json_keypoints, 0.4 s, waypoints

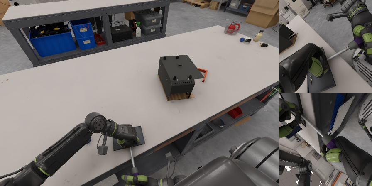R 204 -14 35, 32 86 40, 35 28 -89, 0, tips 35 64 103, 20 39 66, 6 37 67, -9 32 64, -23 34 64. L 329 -105 1, -12 -1 -99, 24 97 -4, 0, tips 18 -40 105, 19 -53 107, 6 -45 63, -10 -43 56, -22 -42 51. Base. Head -26 46. Camera 92 -37 607, 62 -31 -72, -44 -90 0
{"right": {"points": [166.1, -118.0, -12.2, 200.4, -17.3, 44.2, 207.5, -11.7, 26.3], "thumb": [34.8, 64.2, 102.6], "index": [20.4, 39.1, 66.5], "middle": [5.5, 37.2, 67.1], "ring": [-9.0, 32.1, 64.2], "little": [-23.2, 34.3, 64.0]}, "left": {"points": [343.5, -103.6, 120.4, 331.2, -95.0, 0.9, 326.5, -114.4, 1.6], "thumb": [17.7, -40.5, 105.5], "index": [19.3, -53.2, 107.0], "middle": [6.4, -44.7, 63.1], "ring": [-9.9, -43.1, 56.2], "little": [-21.5, -41.6, 50.9]}, "base": [0.0, 0.0, 0.000], "head": [-0.458, 0.802]}

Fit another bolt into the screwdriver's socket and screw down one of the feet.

{"right": {"points": [177.1, -119.6, -11.4, 211.5, -18.7, 44.6, 218.5, -13.1, 26.7], "thumb": [34.2, 65.0, 102.3], "index": [20.9, 46.2, 56.6], "middle": [5.3, 46.2, 57.1], "ring": [-10.4, 43.0, 52.1], "little": [-23.2, 40.8, 45.0]}, "left": {"points": [342.7, -103.4, 116.5, 330.2, -94.1, -2.9, 325.4, -113.6, -2.3], "thumb": [18.6, -45.5, 102.5], "index": [20.0, -48.9, 104.5], "middle": [6.4, -44.8, 63.5], "ring": [-10.2, -42.8, 56.4], "little": [-21.1, -41.7, 50.8]}, "head": [-0.456, 0.802]}
